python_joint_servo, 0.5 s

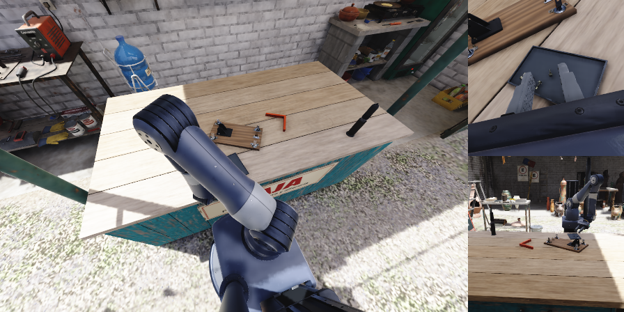R joints -42 55 125 -94 62 -1, 390 31 806, 64 -62 -46, -70 -72 1, 36. Torso joints 455. Base. Camera 9 132 1469, 54 -18 -82, -31 -95 0
arm.servo_j([-0.735, 0.954, 2.184, -1.632, 1.087, -0.011])
arm.gripper.move(0.036)
torso.move(0.455)
base.move(0.000, 0.000, 0.000)

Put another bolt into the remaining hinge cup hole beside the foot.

arm.servo_j([-0.678, 0.992, 2.181, -1.717, 1.088, 0.034])
arm.gripper.move(0.012)
